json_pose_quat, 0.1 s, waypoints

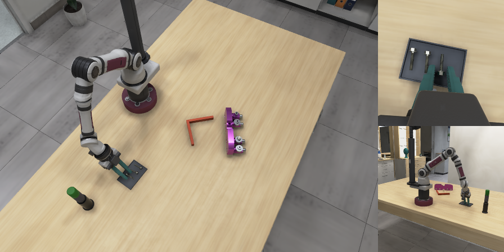R 187 -356 19, 50 2 -87, 4 -100 0, 20. Camera 629 -577 1158, -25 43 -87, 86 51 0
{"arm": {"position": [0.187, -0.356, 0.019], "rotation": [0.003, -0.966, -0.022, -0.259], "gripper": 0.020}}

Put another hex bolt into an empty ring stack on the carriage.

{"arm": {"position": [0.187, -0.356, 0.020], "gripper": 0.000}}
